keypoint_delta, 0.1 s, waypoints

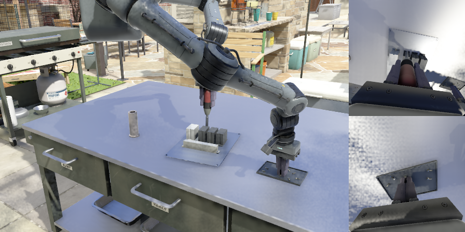R 350 584 972, 10 99 11, -75 0 66, 4. L 126 443 1295, -2 100 -4, 90 0 -43, 34. Base. Camera 601, -1 36 93, 100 3 0

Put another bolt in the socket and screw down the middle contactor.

R501501502502501494495502500 L500502500478499510522500489 B500500500
